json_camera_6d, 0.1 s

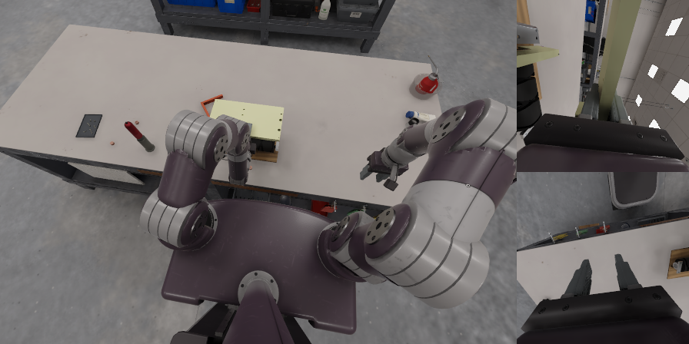R 386 15 724, -1 41 91, -99 -15 6, 44. L -41 -186 893, 15 -90 40, 0 -40 -92, 18. Base. Camera 951, 0 -40 -92
{"right": {"position": [0.386, 0.015, 0.724], "rotation": [-0.162, 0.899, -0.406, -0.987, -0.149, 0.062], "gripper": 0.044}, "left": {"position": [-0.041, -0.186, 0.893], "rotation": [-0.988, -0.143, 0.058, 0.005, -0.403, -0.915], "gripper": 0.018}, "base": [0.000, 0.000, 0.000]}

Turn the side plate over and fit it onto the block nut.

{"right": {"position": [0.386, 0.020, 0.737], "rotation": [-0.161, 0.899, -0.407, -0.987, -0.150, 0.060], "gripper": 0.044}, "left": {"position": [-0.041, -0.181, 0.905], "rotation": [-0.988, -0.145, 0.053, 0.007, -0.385, -0.923], "gripper": 0.000}, "base": [0.000, 0.000, 0.000]}
